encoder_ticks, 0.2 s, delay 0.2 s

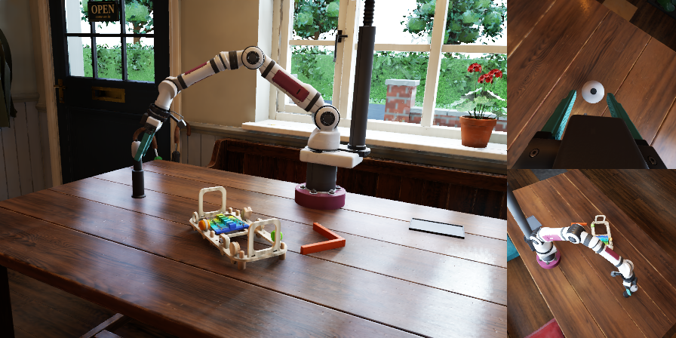R joints 61 48 69 -12 45 -11, 296 -529 146, 20 -36 -91, -87 -49 0, 60. Camera 1375 488 471, -85 -46 -24, -49 87 3
2737,2592,2838,1907,2559,1922,60

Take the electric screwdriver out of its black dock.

2738,2642,2758,1907,2586,1910,20
